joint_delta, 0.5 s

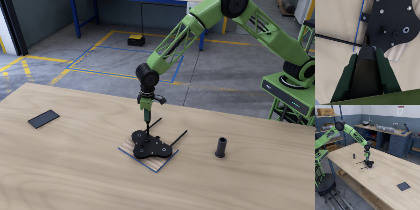R joints 4 50 84 0 45 29, 986 -67 138, 2 0 -100, 55 83 1, 30. Torso joints 640. Base. Camera 1352 837 923, -34 -74 -59, -91 42 0

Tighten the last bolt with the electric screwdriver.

R499504499498502501485
